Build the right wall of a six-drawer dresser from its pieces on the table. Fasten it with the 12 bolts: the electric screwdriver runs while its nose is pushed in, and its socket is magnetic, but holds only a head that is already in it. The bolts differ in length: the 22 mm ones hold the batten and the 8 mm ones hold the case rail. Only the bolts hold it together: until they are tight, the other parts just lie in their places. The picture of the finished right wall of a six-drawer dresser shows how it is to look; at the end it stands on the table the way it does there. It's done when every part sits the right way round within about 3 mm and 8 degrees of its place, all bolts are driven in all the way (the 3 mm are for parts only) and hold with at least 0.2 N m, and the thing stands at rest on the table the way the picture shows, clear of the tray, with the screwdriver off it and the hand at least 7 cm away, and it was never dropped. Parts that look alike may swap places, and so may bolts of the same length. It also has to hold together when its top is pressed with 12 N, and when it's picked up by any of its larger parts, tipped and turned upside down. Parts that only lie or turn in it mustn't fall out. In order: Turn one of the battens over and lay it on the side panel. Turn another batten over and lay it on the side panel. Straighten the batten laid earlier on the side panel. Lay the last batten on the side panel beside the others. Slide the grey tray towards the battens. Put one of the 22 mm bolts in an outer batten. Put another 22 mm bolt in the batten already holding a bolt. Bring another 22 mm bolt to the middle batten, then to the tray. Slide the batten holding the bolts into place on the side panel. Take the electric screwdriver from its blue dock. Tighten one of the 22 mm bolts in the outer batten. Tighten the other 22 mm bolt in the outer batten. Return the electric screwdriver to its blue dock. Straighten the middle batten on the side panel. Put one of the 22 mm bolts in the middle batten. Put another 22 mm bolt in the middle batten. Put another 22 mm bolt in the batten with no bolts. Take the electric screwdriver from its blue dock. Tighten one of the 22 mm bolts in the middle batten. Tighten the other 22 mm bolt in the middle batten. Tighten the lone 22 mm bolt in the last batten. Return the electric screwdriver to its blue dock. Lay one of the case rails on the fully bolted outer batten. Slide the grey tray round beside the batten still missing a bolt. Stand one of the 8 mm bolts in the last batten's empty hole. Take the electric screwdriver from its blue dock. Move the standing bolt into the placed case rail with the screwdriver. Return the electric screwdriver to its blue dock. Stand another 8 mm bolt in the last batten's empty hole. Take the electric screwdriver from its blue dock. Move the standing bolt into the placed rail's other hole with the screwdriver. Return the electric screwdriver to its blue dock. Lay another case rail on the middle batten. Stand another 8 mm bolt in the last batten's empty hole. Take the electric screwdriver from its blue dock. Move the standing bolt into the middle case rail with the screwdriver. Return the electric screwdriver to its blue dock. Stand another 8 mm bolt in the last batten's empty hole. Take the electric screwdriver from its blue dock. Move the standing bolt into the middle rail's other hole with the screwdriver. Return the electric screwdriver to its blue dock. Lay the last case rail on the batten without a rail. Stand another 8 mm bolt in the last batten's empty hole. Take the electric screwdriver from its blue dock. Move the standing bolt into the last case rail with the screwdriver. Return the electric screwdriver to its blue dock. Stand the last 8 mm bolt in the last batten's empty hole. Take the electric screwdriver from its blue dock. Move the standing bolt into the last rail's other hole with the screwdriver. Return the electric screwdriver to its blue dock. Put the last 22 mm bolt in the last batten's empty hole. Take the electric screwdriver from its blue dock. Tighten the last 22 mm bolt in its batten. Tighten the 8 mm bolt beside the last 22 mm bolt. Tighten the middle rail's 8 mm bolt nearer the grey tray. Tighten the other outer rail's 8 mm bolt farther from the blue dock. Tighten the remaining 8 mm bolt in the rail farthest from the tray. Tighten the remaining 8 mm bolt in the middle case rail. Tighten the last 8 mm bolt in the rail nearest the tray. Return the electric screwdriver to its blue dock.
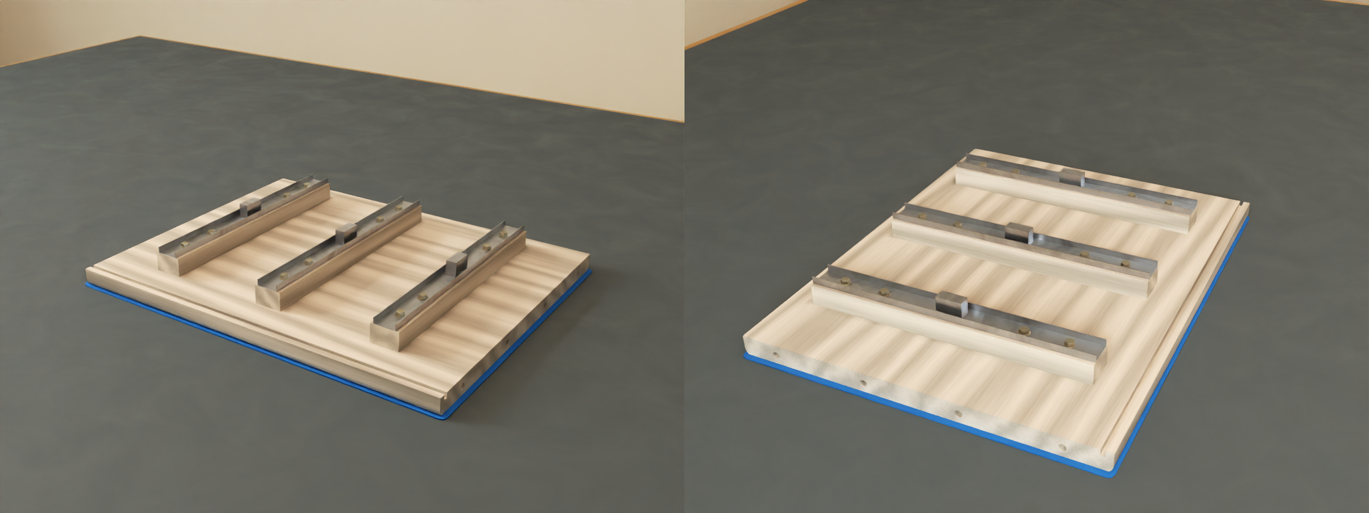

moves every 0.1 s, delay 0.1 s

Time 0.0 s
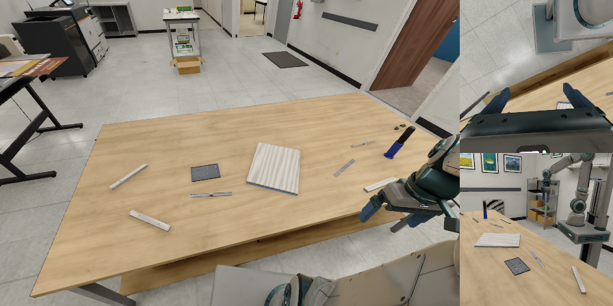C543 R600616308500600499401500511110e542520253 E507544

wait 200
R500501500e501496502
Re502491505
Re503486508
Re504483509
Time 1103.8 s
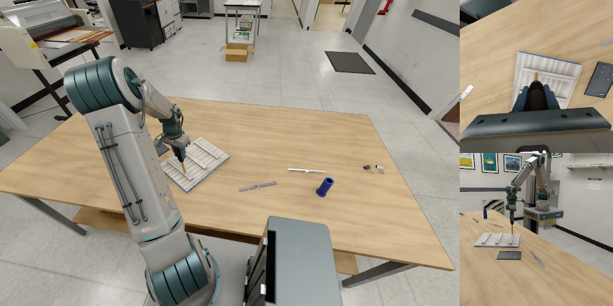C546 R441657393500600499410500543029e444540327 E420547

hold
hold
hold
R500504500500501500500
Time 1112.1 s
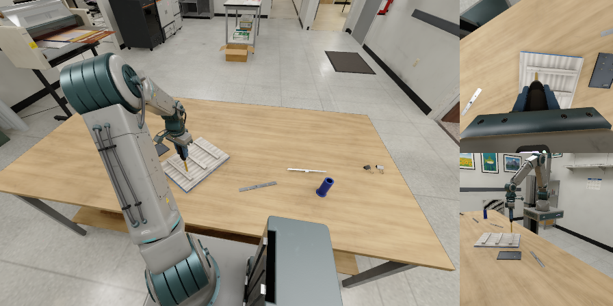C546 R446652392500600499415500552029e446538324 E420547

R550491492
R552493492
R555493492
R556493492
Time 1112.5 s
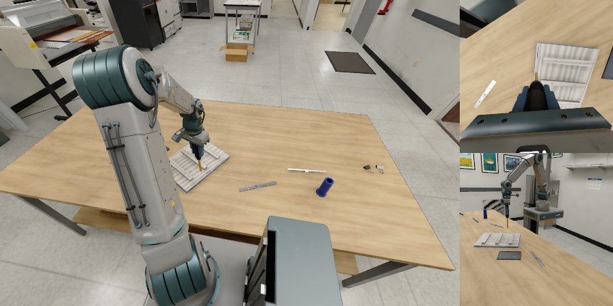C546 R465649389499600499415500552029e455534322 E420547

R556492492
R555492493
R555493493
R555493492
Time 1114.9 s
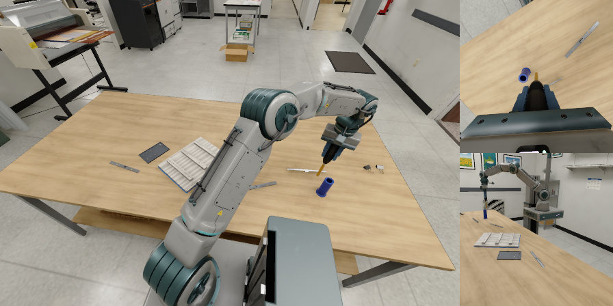C546 R598633372499600499415500552029e524559331 E420547

R525500495
R518500497
R509499499
hold
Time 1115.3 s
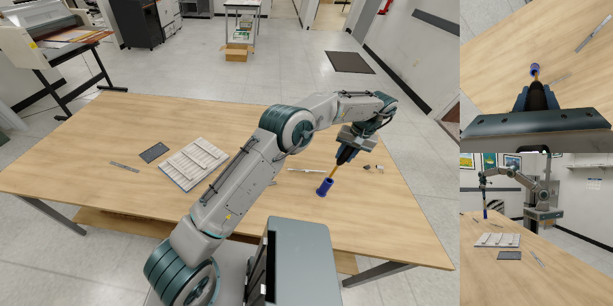C546 R608634370499600499415500552029e531566330 E420547

hold
hold
R500499500
hold
hold
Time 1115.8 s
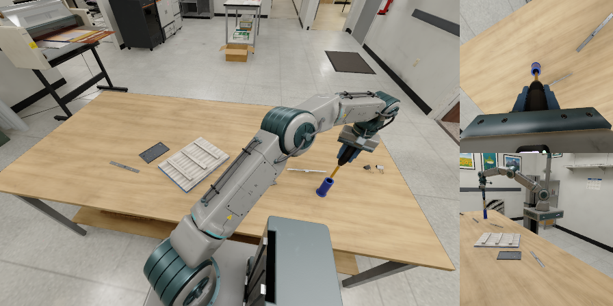C546 R608634370500600500415500552029e531566330 E420547

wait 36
R500501500
R501505500
R501512499
R501520499
R500528499
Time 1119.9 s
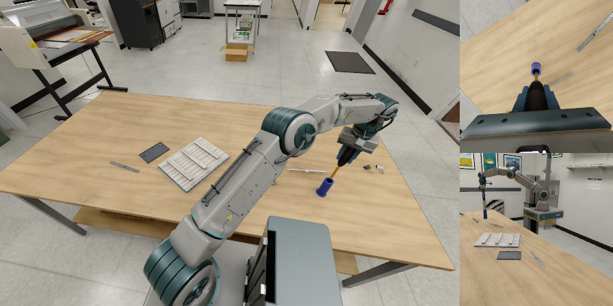C546 R609636370500600500415500552029e531566330 E420547

R499533500
R499534499
R499532499
R500528499
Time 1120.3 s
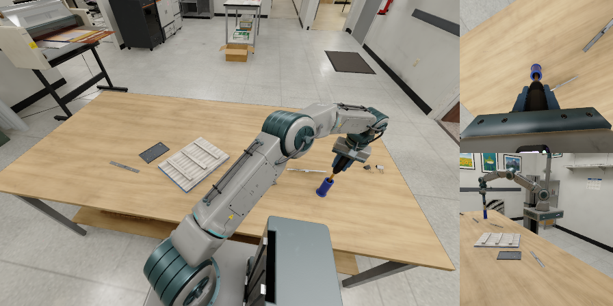C546 R608650370499600500415500552029e532571332 E420547

R500522500
R500515499
R500509499
R500503500
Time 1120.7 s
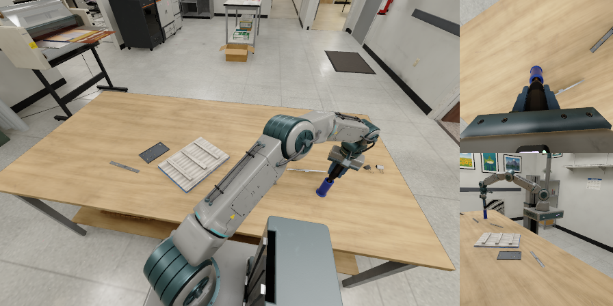C546 R609659369500600500415500552029e533574333 E420547

hold
hold
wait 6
R500500500
R500502500
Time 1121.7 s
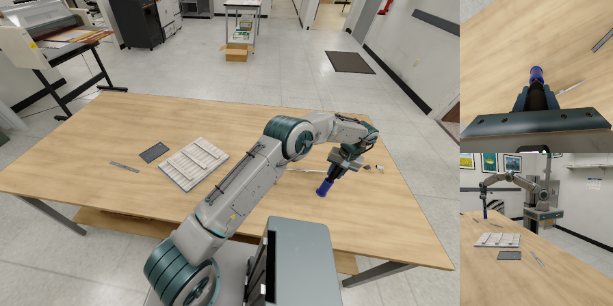C546 R609660370500600500415500552029e533574333 E420547

R500502500
R500502500
R500502500
R500504500
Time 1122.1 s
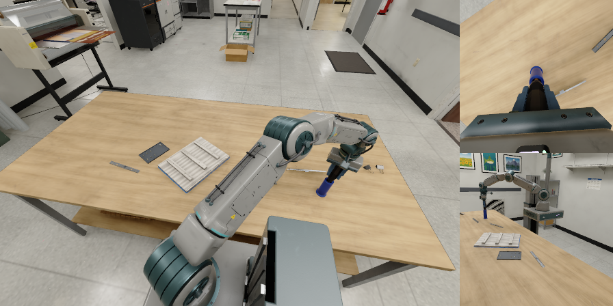C546 R609661370500600500415500552029e534575334 E420547

R500504500
R499504499
R499504499
R499504500
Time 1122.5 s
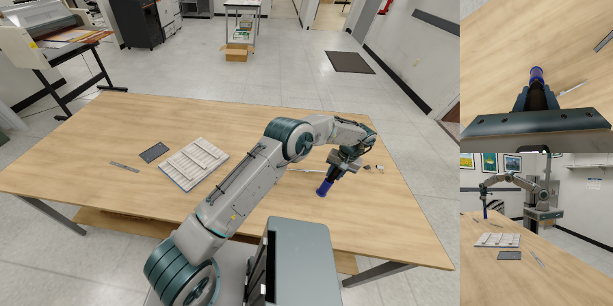C546 R609663370500600500415500552029e534575334 E420547

R500503500
hold
hold
hold
hold
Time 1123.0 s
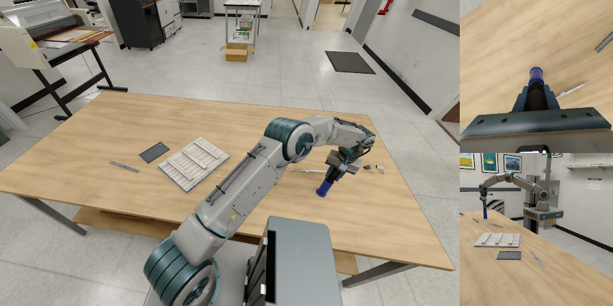C546 R609664370500600500415500552029e534576334 E420547

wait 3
R500499499500501500533
R500500499
hold
hold
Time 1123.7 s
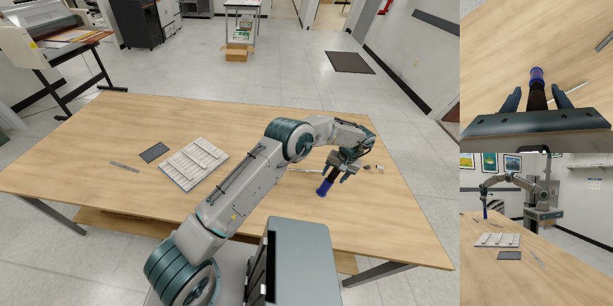C546 R609664369500600500415500553062e534576334 E420547

hold
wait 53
R500498500
R500493500
R500485500
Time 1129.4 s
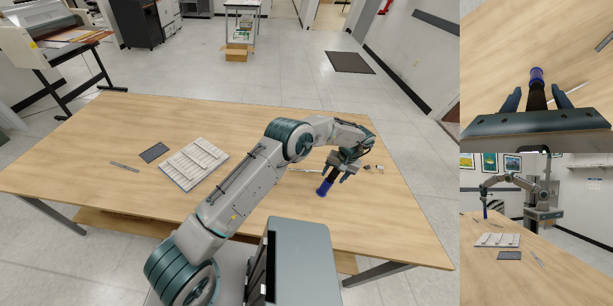C546 R609664370499600500415500553062e534575334 E420547

R500475500
R500466500
R499458500
R497457500500499500500
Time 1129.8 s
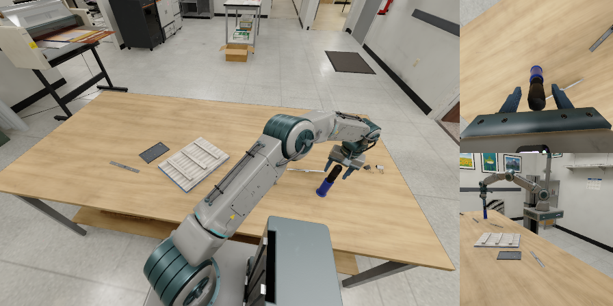C546 R609653370500600500415500553062e532570332 E420547

R491462501500498500500
R483472503499496500500
R471485506499493500500
R460496507500490500500
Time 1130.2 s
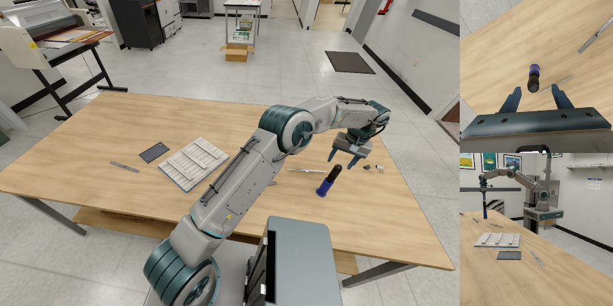C546 R604639370500600500413500549062e526561331 E420547

R450503508500489501500
R445507508500488501482
R444509510500487500500
R444510511500487500500
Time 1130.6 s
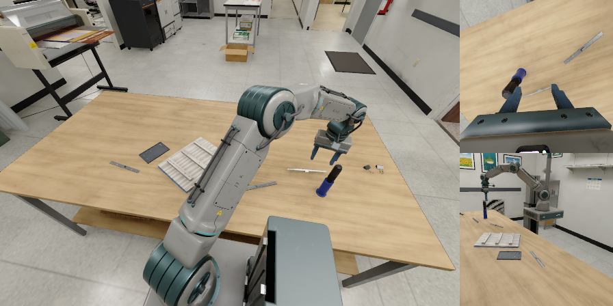C546 R587640373499600500407500537048e516552331 E420547

R444510510499488500500
R445511508499488500500
R445511508500487500500
R445511508500487501500
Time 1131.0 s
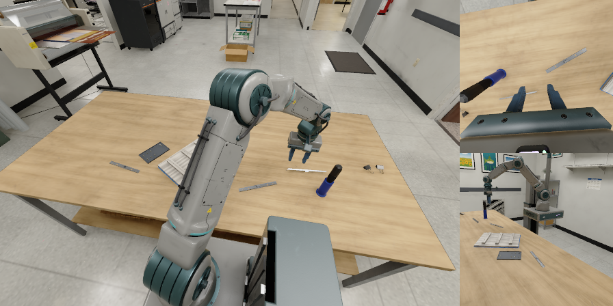C546 R564645377500600499402500520044e503544330 E420547

R444510508500488501500
R444509508500488500500
R444508508500487500500
R444509508500487500500
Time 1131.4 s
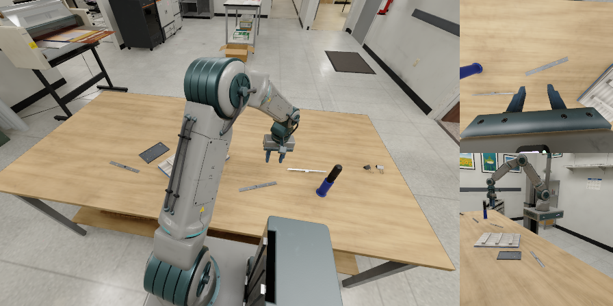C546 R538649380500600500400500500044e490538327 E420547

R444510508500488500500
R444510508500488500500
R443509508500487501500
R443509508500487501500
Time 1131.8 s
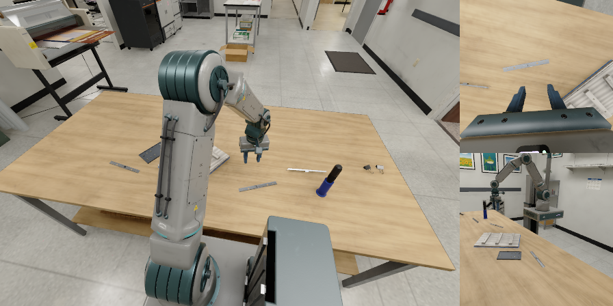C546 R519653383500600500401500485044e483536327 E420547

R444509509500488500500
R444510510500488500500
R444511511500488500500
R444511510500487500500
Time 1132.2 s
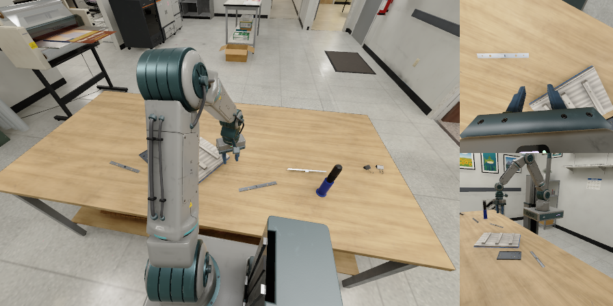C546 R493657387500600500406500465044e472536328 E420547

R444510509500487500500
R443509509500487501500
R444509510500488501500
R444509510500488500500
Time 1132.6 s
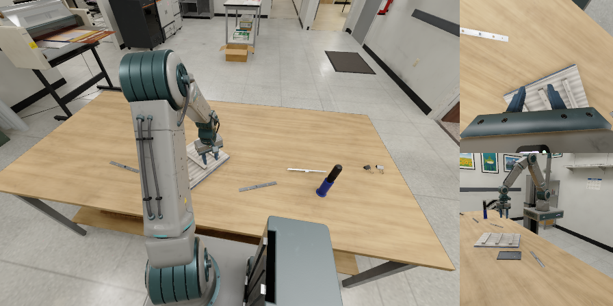C546 R473661390500600499413500451044e465538330 E420547

R445510508500488500500
R445511507500487500500
R446512506500487500500
R445511507500487500500
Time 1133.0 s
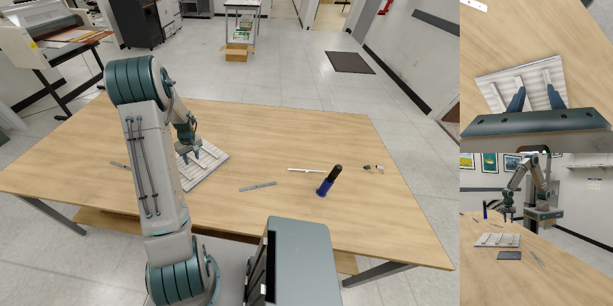C546 R448665393501600499424500435044e453543334 E420547

R444510507500488501500
R444509507500488501500
R443509509500488500500
R443509510501487500500
